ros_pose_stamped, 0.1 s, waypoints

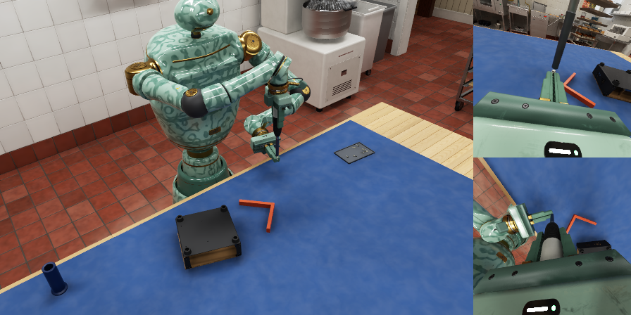R 468 72 295, 0 0 -100, 97 -25 0, 30. L 459 74 129, 96 -25 -15, -25 -97 0, 2. Base. Camera 1365 -722 1008, -67 46 -59, 59 81 -5
right_pose: {position: {x: 0.4681, y: 0.0716, z: 0.2946}, orientation: {x: -0.792, y: -0.611, z: -0.002, w: 0.001}}
right_gripper: {position: 0.0298}
left_pose: {position: {x: 0.4585, y: 0.0740, z: 0.1294}, orientation: {x: 0.752, y: -0.098, z: 0.646, w: 0.083}}
left_gripper: {position: 0.0017}
base: {forward: 0.0000, left: 0.0000, turn_left: 0.000}

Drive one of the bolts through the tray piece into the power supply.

right_pose: {position: {x: 0.4671, y: 0.0713, z: 0.2918}, orientation: {x: -0.792, y: -0.611, z: -0.002, w: 0.001}}
right_gripper: {position: 0.0001}
left_pose: {position: {x: 0.4585, y: 0.0740, z: 0.1296}, orientation: {x: 0.753, y: -0.095, z: 0.645, w: 0.086}}
left_gripper: {position: 0.0003}
base: {forward: -0.0001, left: -0.0006, turn_left: 0.000}
